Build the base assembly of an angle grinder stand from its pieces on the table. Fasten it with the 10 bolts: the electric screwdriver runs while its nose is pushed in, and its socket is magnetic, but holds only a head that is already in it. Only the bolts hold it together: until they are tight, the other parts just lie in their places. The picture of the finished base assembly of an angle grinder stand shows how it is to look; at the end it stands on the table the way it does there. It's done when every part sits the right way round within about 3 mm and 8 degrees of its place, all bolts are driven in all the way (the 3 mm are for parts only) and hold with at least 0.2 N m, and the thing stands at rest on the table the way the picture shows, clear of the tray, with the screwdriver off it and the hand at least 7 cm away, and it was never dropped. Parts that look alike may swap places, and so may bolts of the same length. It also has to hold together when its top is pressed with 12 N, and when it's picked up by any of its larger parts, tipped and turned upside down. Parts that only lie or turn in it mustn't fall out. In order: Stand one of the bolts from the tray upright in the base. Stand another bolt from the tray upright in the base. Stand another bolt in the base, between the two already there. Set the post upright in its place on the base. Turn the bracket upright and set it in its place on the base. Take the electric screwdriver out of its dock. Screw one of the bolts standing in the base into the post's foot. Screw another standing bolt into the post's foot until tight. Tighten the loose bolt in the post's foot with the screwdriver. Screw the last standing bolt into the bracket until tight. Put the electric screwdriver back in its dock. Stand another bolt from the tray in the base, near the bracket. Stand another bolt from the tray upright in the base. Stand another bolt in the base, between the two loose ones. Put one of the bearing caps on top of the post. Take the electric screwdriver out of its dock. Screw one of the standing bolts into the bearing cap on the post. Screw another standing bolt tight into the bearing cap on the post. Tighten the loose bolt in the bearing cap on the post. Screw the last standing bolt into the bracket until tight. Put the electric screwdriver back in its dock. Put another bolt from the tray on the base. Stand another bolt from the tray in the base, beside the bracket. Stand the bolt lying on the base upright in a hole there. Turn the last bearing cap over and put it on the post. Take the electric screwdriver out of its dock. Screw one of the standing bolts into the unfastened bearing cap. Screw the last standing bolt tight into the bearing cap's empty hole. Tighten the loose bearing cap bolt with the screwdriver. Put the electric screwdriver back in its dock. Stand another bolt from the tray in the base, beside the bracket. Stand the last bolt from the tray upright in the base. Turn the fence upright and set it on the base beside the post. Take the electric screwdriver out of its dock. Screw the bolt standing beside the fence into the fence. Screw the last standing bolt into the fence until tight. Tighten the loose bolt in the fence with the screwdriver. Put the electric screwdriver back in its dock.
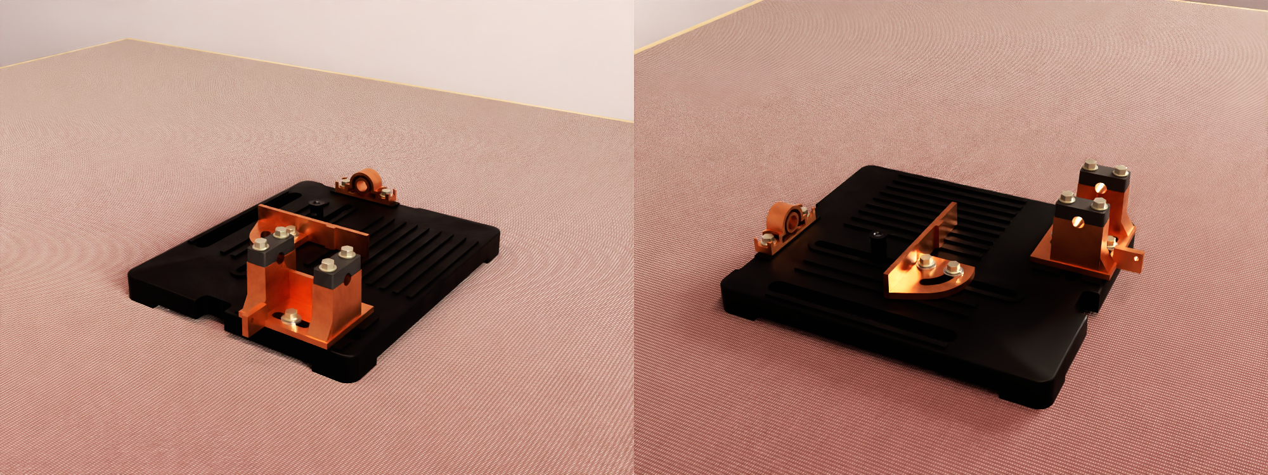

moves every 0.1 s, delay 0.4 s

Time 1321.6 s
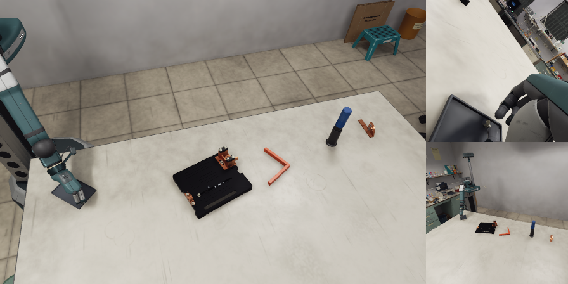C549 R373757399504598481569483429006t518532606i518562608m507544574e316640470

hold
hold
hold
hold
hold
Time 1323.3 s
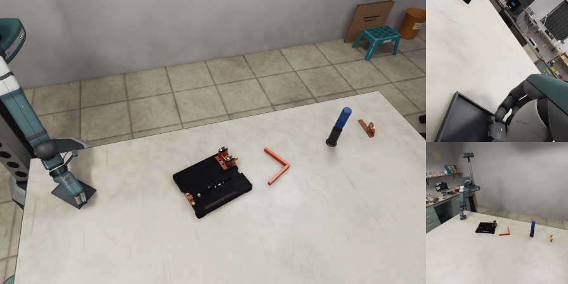C549 R373759399504598481569483429000t518537605i519554606m507544573e316642470

Rt501508496i499492496m500500497
Rm500500497
Rm500500497
Rm500500497
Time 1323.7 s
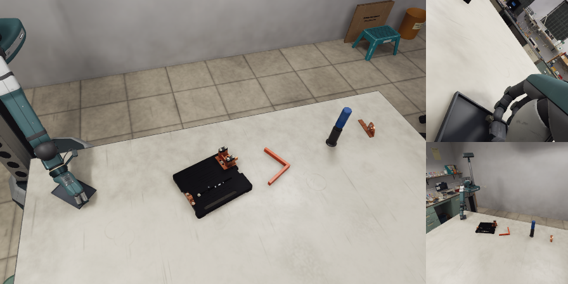C549 R373759399504598481569483429000t518538605i522553606m507544569e316642470

Rm500500497
Rm500501498
hold
R499499500
R499496500
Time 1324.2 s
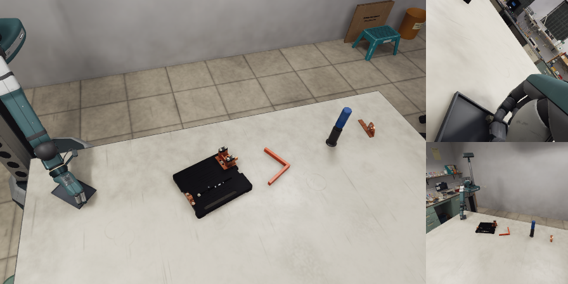C549 R373759399504598481569483429000t517538605i519554608m507544564e316642470

R500492499i502491494
R500486499
R500486500
R500489500
R501493500t502508496
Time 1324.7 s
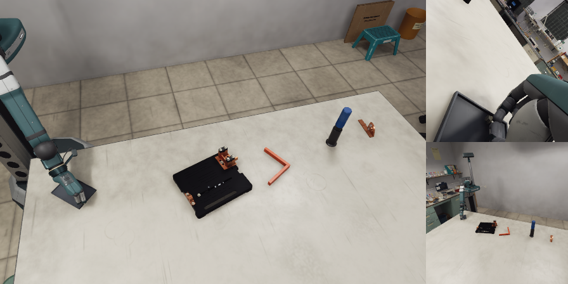C549 R373757399504598481569483429000t517538605i519553608m507545563e316640470

hold
hold
hold
Rt500508496i501494497
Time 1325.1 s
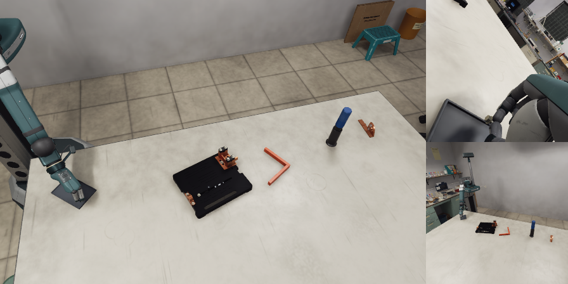C549 R373753399504598481568483429000t518538605i519553608m507545563e316636470

hold
hold
hold
Rt500504498i500498499m500499502
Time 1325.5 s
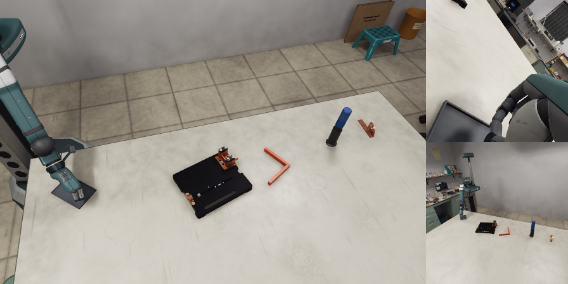C549 R373753399504598481569483429000t518540605i520550606m507545563e316636470

Rt500496502i499506501m500499506
Rt499492502i498511502m499499510
Rt500491502i499511501
Ri499507501
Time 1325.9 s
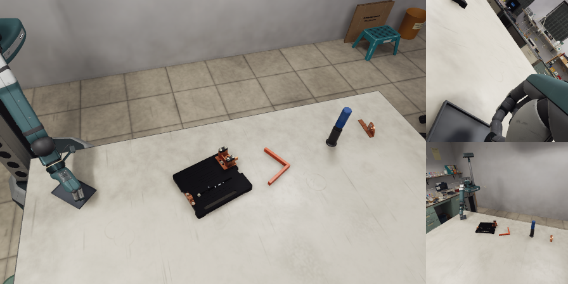C549 R373753399504598481569483429000t518540605i520551606m507545563e316636470

Rt500497500m500500502
hold
Rm500500501
hold
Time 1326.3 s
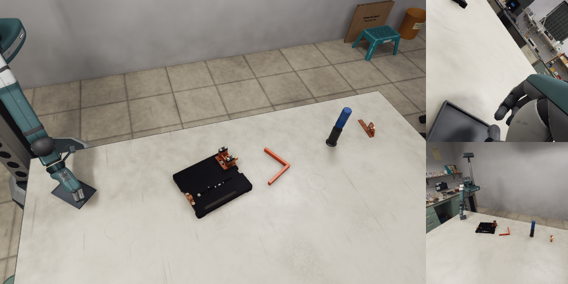C549 R373753399504598481569483429006t518532607i518562608m506544573e316636470

hold
hold
hold
hold
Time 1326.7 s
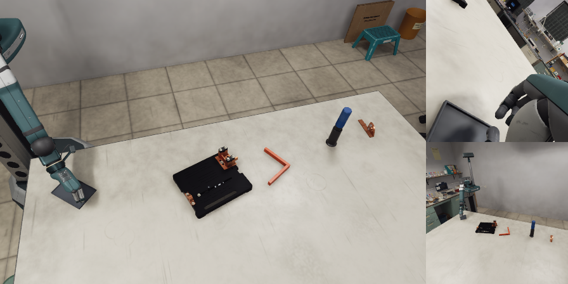C549 R373753399504598481569483429007t518531607i518563608m506544574e316636470

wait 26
R498500500
R496499500t500501500i500499500
R495499500
R494498500500501500500
R494498501
R495499501
R497500501
hold
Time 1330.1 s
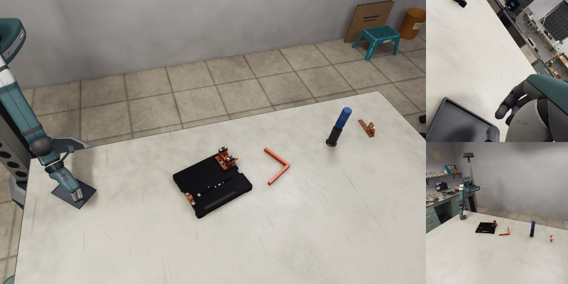C549 R371752399504598480568483429006t518532607i518562608m506544574e315635470

hold
hold
hold
hold
